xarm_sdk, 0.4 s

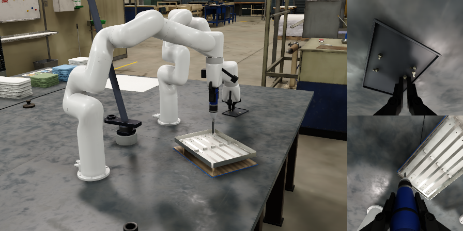R 376 158 990, 0 0 -100, 9 -100 0, 38. L 316 642 791, -2 24 -97, -98 -21 -4, 7. Camera 911 -1338 1432, -42 85 -32, 90 44 -1
right.set_servo_cartesian([376.3, 158.4, 989.9, -179.8, -0.1, 5.1])
right.set_gripper_position(359)
left.set_servo_cartesian([316.3, 641.9, 791.0, -177.9, 13.8, -77.6])
left.set_gripper_position(70)

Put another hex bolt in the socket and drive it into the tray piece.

right.set_servo_cartesian([377.7, 156.6, 992.1, -180.1, -0.2, 5.1])
right.set_gripper_position(11)
left.set_servo_cartesian([316.2, 641.8, 790.0, -177.9, 13.8, -77.6])
left.set_gripper_position(83)
